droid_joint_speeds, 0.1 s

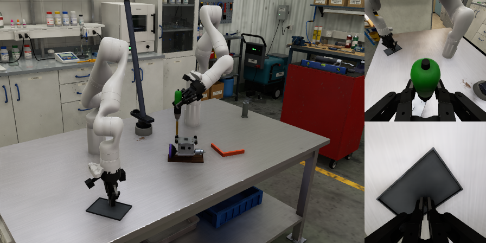R joints -9 47 19 94 -21 43 -61, 534 -506 29, 0 0 -100, -99 16 0, 6. L joints 16 20 -2 115 -66 64 -51, 344 -28 287, -21 -80 -56, -97 25 0, 34. Camera 1560 -1043 804, -71 61 -36, 64 77 4

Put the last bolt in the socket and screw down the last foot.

[-0.03, 0.03, 0.00, -0.08, 0.01, 0.05, 0.01, 1.00, 0.09, 0.00, 0.11, 0.02, -0.04, 0.02, 0.04, 1.00]
